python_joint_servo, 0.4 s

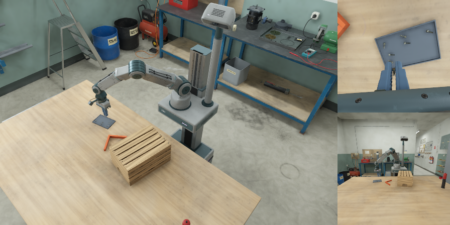R joints 19 50 -36 92 41 55 108, 475 -356 89, 2 11 -99, 0 -99 -11, 6. Torso joints 507. Base. Camera 1187 840 1351, -56 -47 -68, -66 75 2
arm.servo_j([0.330, 0.879, -0.627, 1.612, 0.708, 0.964, 1.884])
arm.gripper.move(0.006)
torso.move(0.507)
base.move(0.000, 0.000, 0.000)

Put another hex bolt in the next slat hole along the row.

arm.servo_j([0.341, 0.686, -0.560, 1.692, 0.645, 1.180, 1.702])
arm.gripper.move(0.000)
